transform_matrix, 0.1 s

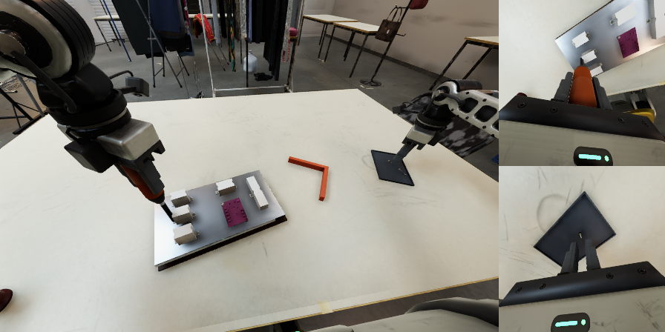R 451 -568 40, 0 0 -100, 58 -82 0, 14. L 328 142 185, 1 0 -100, -48 -88 -1, 34. Base. Head -8 46. Camera 120 -12 418, 69 -10 -72, -15 -99 0
right matrix: 0.816 0.578 -0.001 0.451 0.578 -0.816 0.000 -0.568 -0.001 0.000 -1.000 0.040; gripper: 0.014
left matrix: 0.877 -0.480 0.007 0.328 -0.480 -0.877 0.003 0.142 0.004 -0.006 -1.000 0.185; gripper: 0.034
base: 0.000 0.000 0.000
head: -0.146 0.804

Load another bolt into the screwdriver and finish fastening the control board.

right matrix: 0.811 0.585 0.000 0.451 0.585 -0.811 0.000 -0.568 0.000 0.000 -1.000 0.039; gripper: 0.015
left matrix: 0.877 -0.480 0.006 0.328 -0.480 -0.877 0.004 0.142 0.003 -0.007 -1.000 0.186; gripper: 0.000
